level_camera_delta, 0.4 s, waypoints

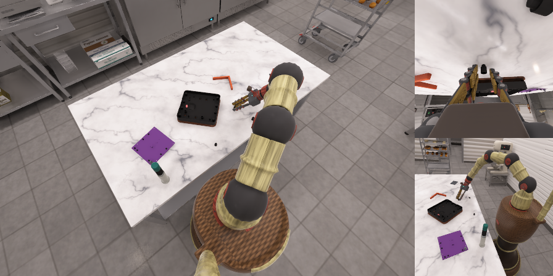R 192 952 765, -67 73 12, -18 0 -98, 30. Base. Camera 983, 0 88 48, 100 0 0

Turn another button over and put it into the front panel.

R496500500490499446500
